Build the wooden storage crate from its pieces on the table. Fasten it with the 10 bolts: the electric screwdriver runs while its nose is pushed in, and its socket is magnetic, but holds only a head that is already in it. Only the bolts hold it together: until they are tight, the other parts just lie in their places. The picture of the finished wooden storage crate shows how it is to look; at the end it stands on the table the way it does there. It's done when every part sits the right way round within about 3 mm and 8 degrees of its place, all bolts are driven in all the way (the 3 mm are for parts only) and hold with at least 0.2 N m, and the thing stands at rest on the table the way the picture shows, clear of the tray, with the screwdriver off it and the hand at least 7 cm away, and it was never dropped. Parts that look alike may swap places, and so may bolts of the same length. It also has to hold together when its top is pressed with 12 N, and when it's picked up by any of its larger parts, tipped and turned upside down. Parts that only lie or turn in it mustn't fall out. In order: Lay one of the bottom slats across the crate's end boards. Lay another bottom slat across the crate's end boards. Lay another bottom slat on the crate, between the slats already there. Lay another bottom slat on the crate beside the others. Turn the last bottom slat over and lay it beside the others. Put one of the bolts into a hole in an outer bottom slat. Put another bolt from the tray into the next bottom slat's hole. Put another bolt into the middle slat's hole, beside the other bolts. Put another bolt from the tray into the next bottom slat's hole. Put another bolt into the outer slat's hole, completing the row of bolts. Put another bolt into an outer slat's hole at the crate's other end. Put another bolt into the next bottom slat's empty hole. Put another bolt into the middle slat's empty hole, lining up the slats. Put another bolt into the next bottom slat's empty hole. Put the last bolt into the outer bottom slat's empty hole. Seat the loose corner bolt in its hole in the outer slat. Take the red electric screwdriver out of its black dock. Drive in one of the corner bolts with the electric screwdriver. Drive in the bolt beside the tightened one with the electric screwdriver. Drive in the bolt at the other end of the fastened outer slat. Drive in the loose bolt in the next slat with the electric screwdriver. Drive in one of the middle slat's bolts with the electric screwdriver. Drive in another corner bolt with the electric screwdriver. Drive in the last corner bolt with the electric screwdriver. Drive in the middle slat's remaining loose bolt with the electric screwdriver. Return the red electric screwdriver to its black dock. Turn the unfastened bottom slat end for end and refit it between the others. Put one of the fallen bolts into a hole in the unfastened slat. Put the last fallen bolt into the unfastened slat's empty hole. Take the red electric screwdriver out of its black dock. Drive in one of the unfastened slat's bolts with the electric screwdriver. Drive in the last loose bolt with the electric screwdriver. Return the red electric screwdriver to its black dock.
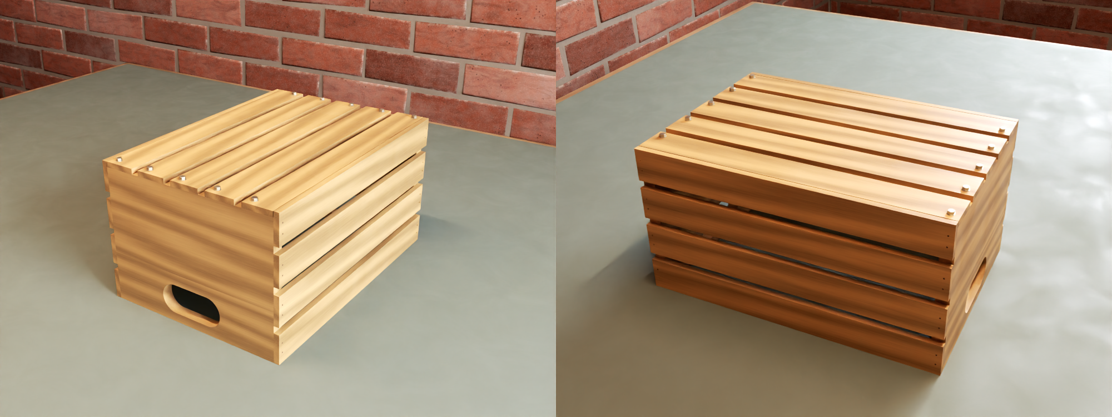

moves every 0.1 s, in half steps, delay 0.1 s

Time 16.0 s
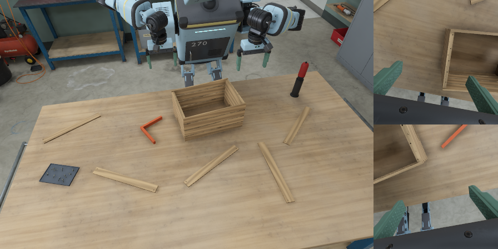C546 R466664504500600501401501485110e407599554 L567658484501600500401501486110e620628534

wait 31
B502497500
B504493500
B507488500
B510483500
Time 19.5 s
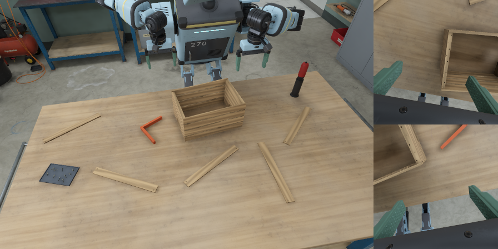C546 R465664503500600501401500485110e406599553 L566658483501600500401501486110e619628533

B513479500
B516476500
B518472500
B519469500
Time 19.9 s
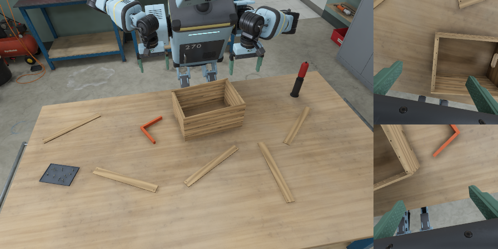C546 R456664495500600501401500485110e398599546 L557658475501600500401501486110e611628526

B520467499
B521466499
B522464500
B523463500
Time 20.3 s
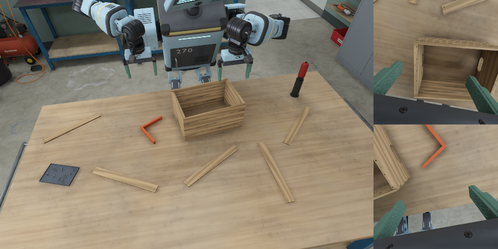C546 R442664484500600501401501485110e385599535 L543658464501600500401501486110e598628515

B523464500
B522464500
B522465500
B521467500
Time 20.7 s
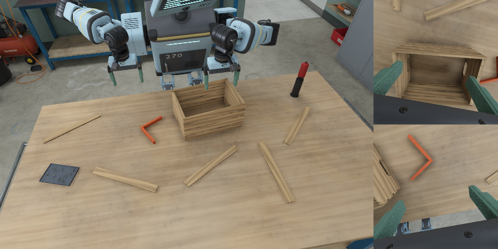C546 R428664472500600501401501485110e370599523 L528658451501600500401501486110e583628503

B519470500
B517473500
B515476499
B512480499
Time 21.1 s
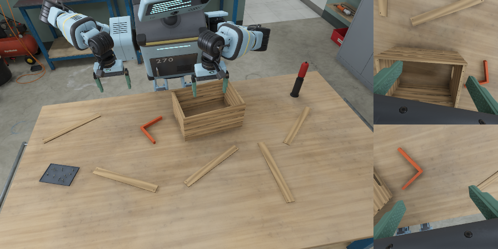C546 R417664463501600501401501485110e357599513 L518658442501600500401501486110e571628493

B509484500
B507488500
B505493500
hold
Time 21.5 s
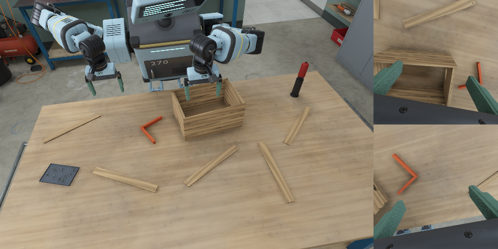C546 R409664457501600501401501486110e351599507 L510658437501600500401501486110e564628487

hold
hold
hold
hold
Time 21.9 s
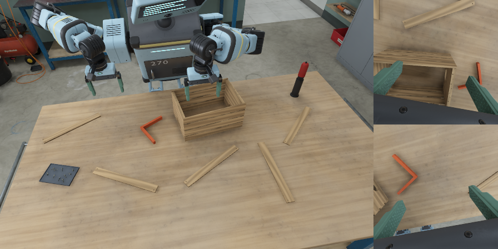C546 R410664457500600501401501485110e350599507 L510658437501600500401501486110e563628487

hold
hold
hold
hold
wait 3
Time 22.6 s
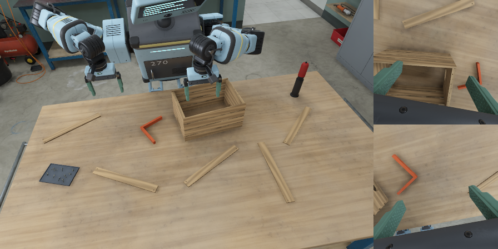C546 R410664457500600501401501485110e350599507 L510658436501600500401501486110e563628487

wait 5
R496500498
R488498497498500500500
R473498495
R459498495496498500500e478510523
R445496494494496501500
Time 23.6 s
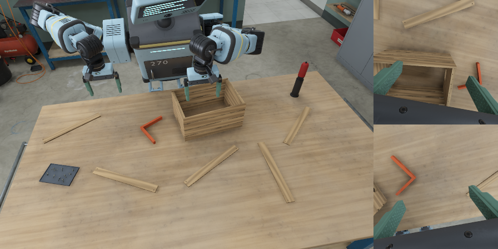C546 R407664456500600500401500486110e348601508 L510658436501600500401501486110e563628487

R435498494494496503500e466522534
R425502495496496502500e464528536
R419508497496494502500e458538539
R418514502496490500500e455548542
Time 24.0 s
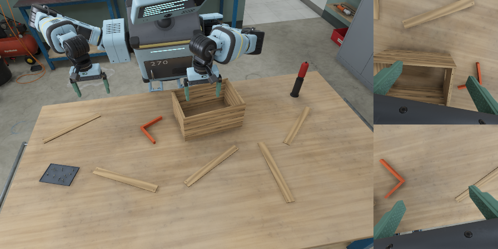C546 R393663455500600496402499482110e341606516 L510658436501600500401501486110e563628487

R418524506498488500500e454556540
R422534507500486500500e458566535
R430542508500482500500e461574529
R443550509502476498500
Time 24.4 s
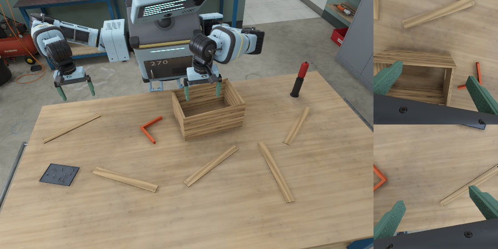C546 R375669456501600494404500474110e331619524 L510658436501600500401501486110e563628487

R456556505502472498500e473584511
R472564501504470500500e482582500
R490564499504466500500e489584489
R503562494504462500500e495584478
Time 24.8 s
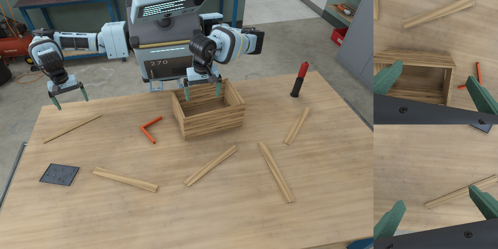C546 R366679457504600495410502457110e324638527 L510658436501600500401501486110e563628487

R515558488502460500500e502578470
R525554487502460500500e510572465
R532544482502460502500e515564458
R538538479500460504500e519554454
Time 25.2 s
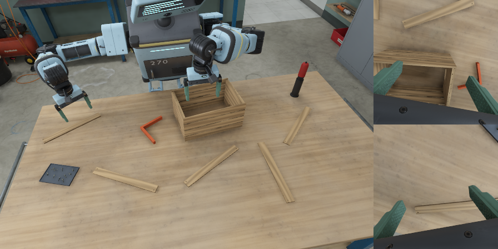C546 R368694456506600500429504430110e325655521 L510658436501600500401501486110e564627487

R540530479500462504500
R538522483500466504500e521536459
R534516484498472504500
R529512487498476504500e515516470
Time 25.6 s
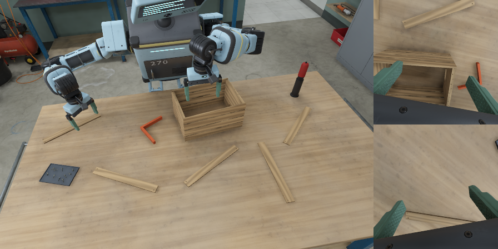C546 R376700452504600502449504414110e329666511 L510658436501600500401501486110e563627487

R523510489498480504500
R515504492498486502500
R509500495
hold
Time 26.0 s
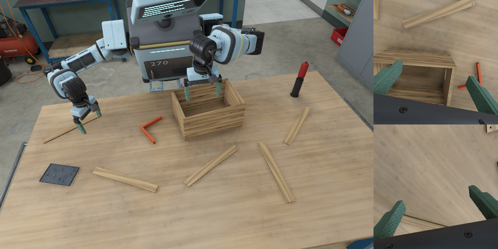C546 R382702449500600501466501406110e332669505 L510658436501600500401501486110e563628487

R500500500500500500500
hold
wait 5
R503504492500500500460
R507510477500500500460e512506480
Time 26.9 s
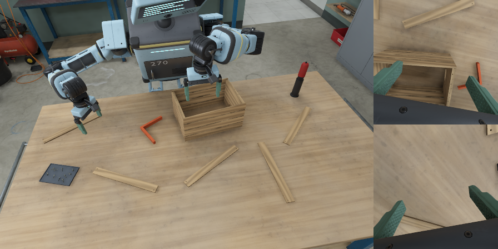C546 R382702449500600501467501406110e333669505 L510658436501600500401501486110e563628486

R515516456500500500460e522506463
R523522435500500500464e536512447
R529526420e545510440
R528528414
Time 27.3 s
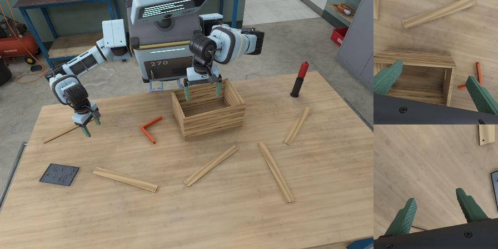C546 R385706440500600502467502406061e338672497 L510658436501600500401501486110e563628486

R528530414
R528532416
R528530416
R530528416
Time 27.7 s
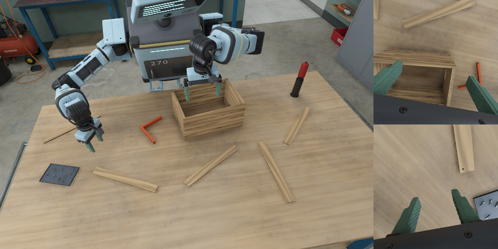C546 R391711423500600502467502406054e350675484 L510658436501600500401501486110e563627487

R529532420
R524540431
R516544450
R507540475
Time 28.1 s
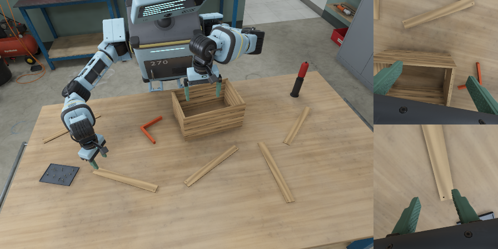C546 R398720404501600502467502406054e366676473 L510658436501600500401501486110e563627487

R501528494
R500514500
hold
hold
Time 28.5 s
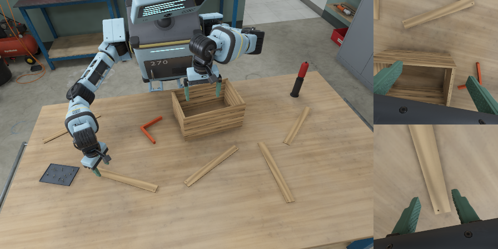C546 R399726401500600502467502406054e369678472 L510658436501600500401501486110e563627487

hold
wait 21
R498504500
R496514498e496498500
R492522499500498500500
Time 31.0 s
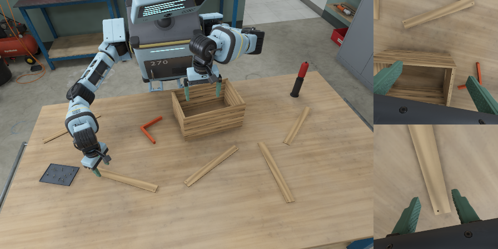C546 R398726401500600501467501406054e369678472 L510658436501600500401501486110e563627487

R492522499
R494520499
R498514498
R500508500
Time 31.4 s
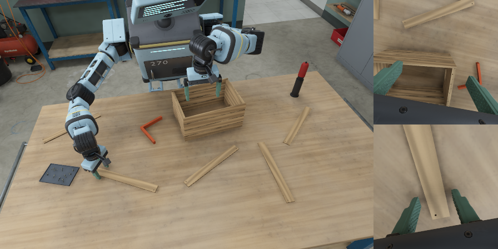C546 R397731400501600501467501405054e369679472 L510658436501600500401501486110e563628487

R500504500
R500504500
hold
hold
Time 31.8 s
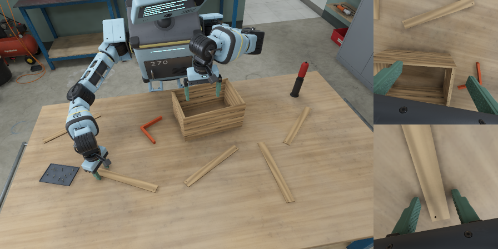C546 R397732400500600501467501405054e369679472 L510658436501600500401501486110e563628487

R500500500500500500460
R500500500500500500460
R500500500500500500460
R500500500500500500466
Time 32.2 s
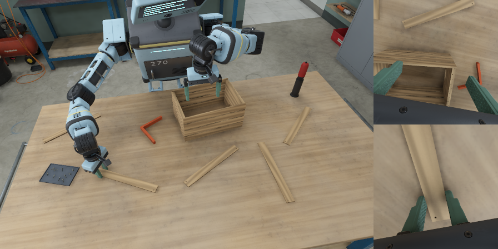C546 R397732400500600501467501405033e369679472 L510658436501600500401501486110e563628487

hold
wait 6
R500486500
R500466502
R511442511500498500500
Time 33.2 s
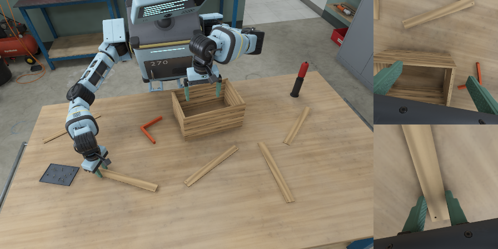C546 R397731400500600501467501405033e369679472 L510658436501600500401501486110e563628487

R531426527500494500500
R547424541500490500500
R560432551502488500500e490484501
R567436557502488500500e490468497
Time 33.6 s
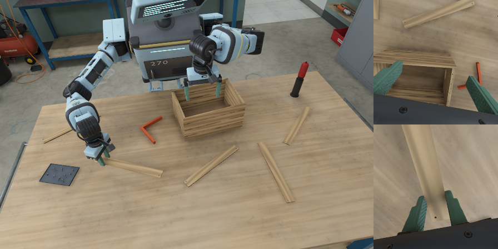C546 R405715407500600500473500404033e366676472 L510658436501600500401501486110e563628487

R567438559502486500500e487452493
R567438561502486498500e491444491
R570440562502488498500e497438490
R569440560502488500500e505434487
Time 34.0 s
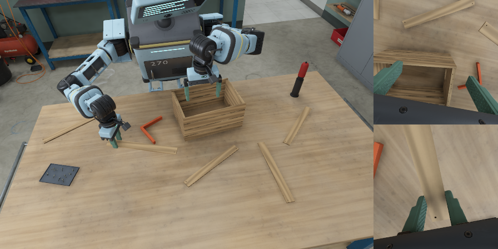C546 R419701420500600501483501402033e364666471 L510658436501600500401501486110e563628486

R569442560502486500500e514440484
R572446562502486500500e522446485
R574450566502486498500e529444487
R578460567500486498500
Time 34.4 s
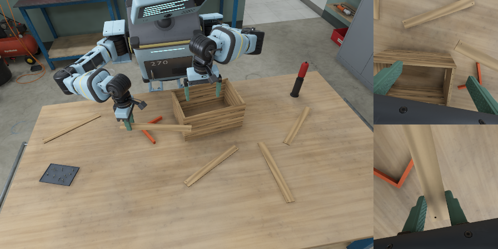C546 R435689434499600501493501400033e366653468 L510658436501600500401501486110e563628486

R581474569500484500500e546472481
R583484569502484500500e550462480
R583492569502484498500
R581498571502484500500e564484480
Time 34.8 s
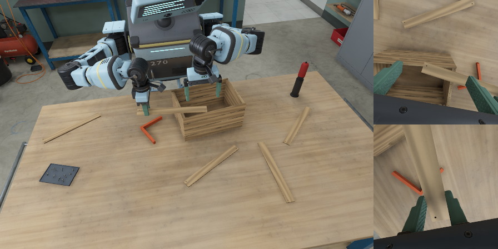C546 R452684449499600501505501400033e376644464 L510659436501600500401501486110e563627487

R583496571500484500500
R583500571500484500500
R583498569500484498500
R581498571502484498500
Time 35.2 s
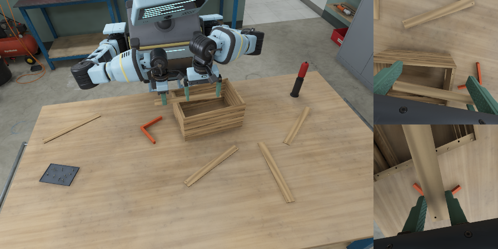C546 R470683465498600501517501401033e392641460 L510658436501600500401501486110e563628486

R581498571502484498500e588488498
R572506562500486500500
R556522546500490500500
R534532528502494498500
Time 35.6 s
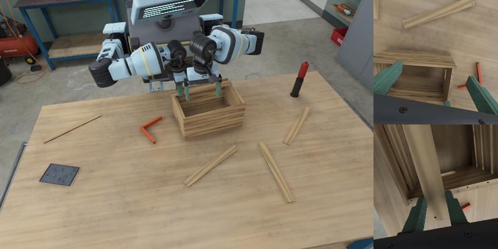C546 R487684480498600501528501404033e411639460 L510658436501600500401501486110e563628486

R513530511
R502522502
hold
hold
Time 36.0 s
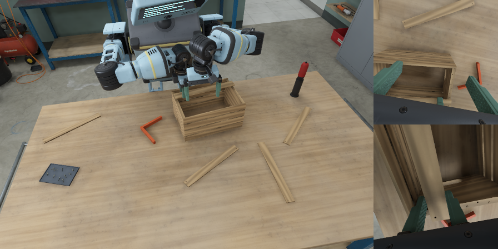C546 R489690482499600501529502404033e416643459 L510658436501600500401501486110e563628486

hold
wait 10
R500502500
R498508502498500502500
R498510502
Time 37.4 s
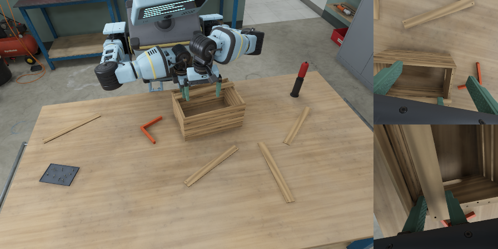C546 R489690482499600501529501404033e416643459 L510658436501600500401501486110e563628486

R500508500
R500508500
R500508500
R500506500
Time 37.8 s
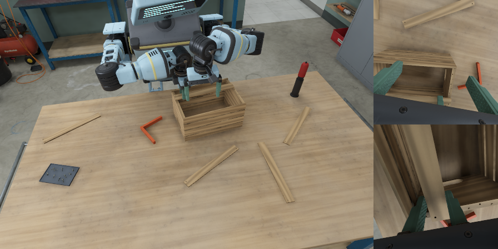C546 R489692482498600500529501404033e416644459 L510658436501600500401501486110e563628486

R500504500
R500504500
R500504500
hold
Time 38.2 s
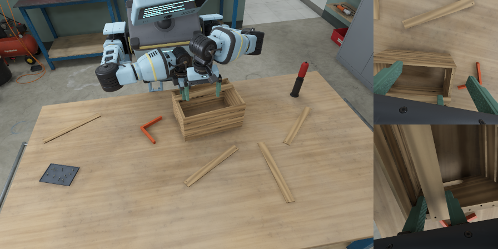C546 R489693482499600501529501404033e416645459 L510658436501600500401501486110e563628486

hold
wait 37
R500502498500500500514
R500502498500500500509
R500500500
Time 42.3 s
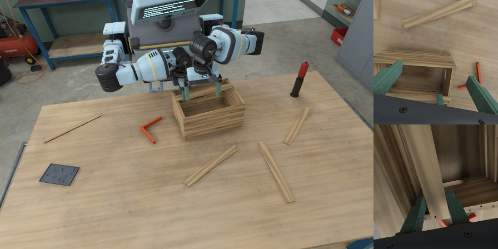C546 R489694482499600501530501404044e416645459 L510658436501600500401501486110e563628486

hold
R500496500500500500510 L502502500500500500460
R498480500 L516512498500500500460e513498507
R490460499 L534528494500500500460e528498515
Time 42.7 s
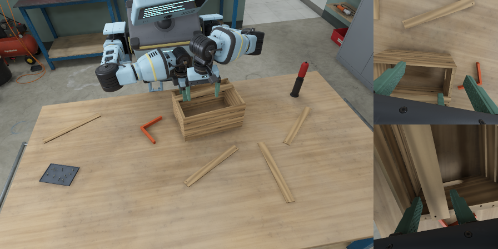C546 R489693482498600501530501404052e416645459 L511659436501600500401501486093e563628486

R459454497 L553544492500500500468
R425460493 L567558490
R404472489 L573566487500498500500
R398480488e398492508 L577566487e549534522
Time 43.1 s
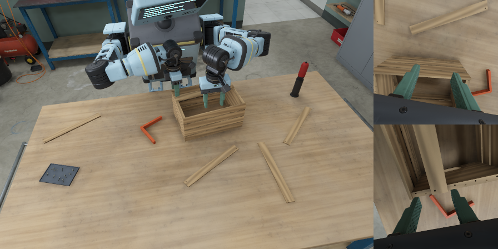C546 R478684481499600500530501404052e407641459 L523669434501600500401501486054e572632490

R396486488 L579566487
R394486490 L579566487
R392486492 L577568487
R392484492 L579568487
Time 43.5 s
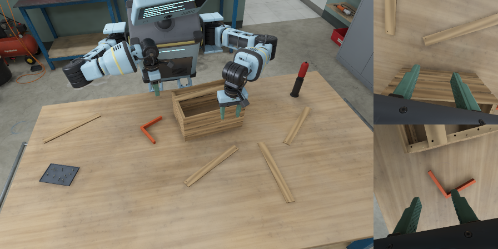C546 R455680479499600500530501404052e383641462 L541684431501600500401501486054e582640495

R392484492 L581568487500498500500e529528521
R394484490e396504558 L579568487
R394484490 L579566487
R394484490 L579566489
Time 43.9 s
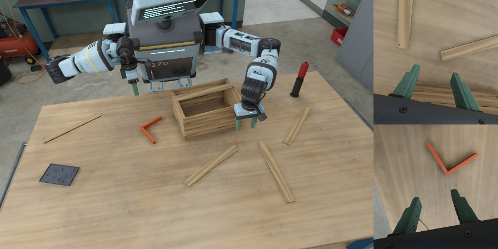C546 R431676477499600501530501404052e359642473 L558699429501600500401501485054e588647499

R396486490 L579568489
R398484490e423506583 L579570489500498498500
R396484490 L569570490
R394484490 L557570491
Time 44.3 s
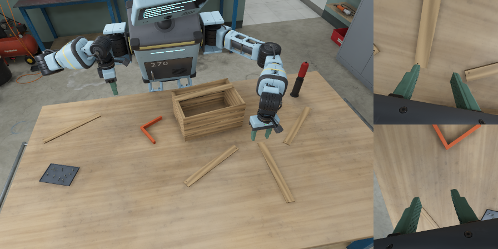C546 R408673474499600501530501405052e340645490 L576715426501600501401501484054e591654501

R396484492 L536560494
R402486491 L514544496
R423490493 L504522498
R447492494
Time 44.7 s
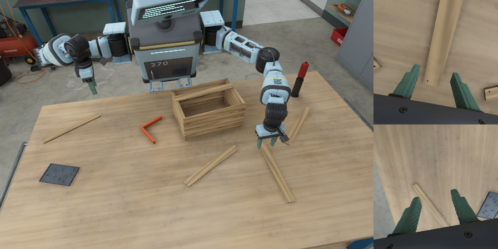C546 R389670473499600501530501405052e329647509 L582726425501600501401501484054e590660501

R473496497 L500500500
R492500499
R500500500
hold
hold
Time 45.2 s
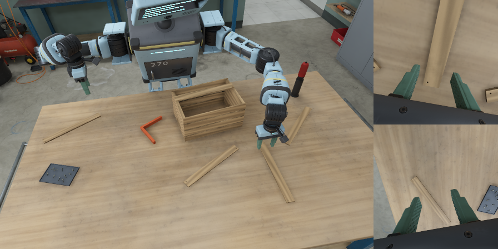C546 R381669472499600501530501405052e327648514 L583727425502600500401502484054e590661501

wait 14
L500502500
L500510500
L502520498
L502524498
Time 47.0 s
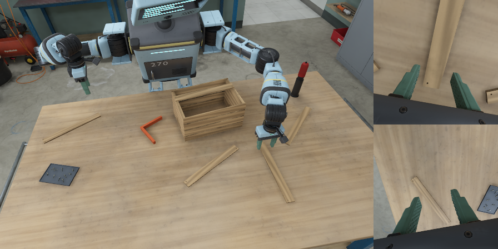C546 R381669472499600501530501404052e327648514 L583728425501600500401502484054e590661501

L502522498
L500514498
L500508498
L500506500
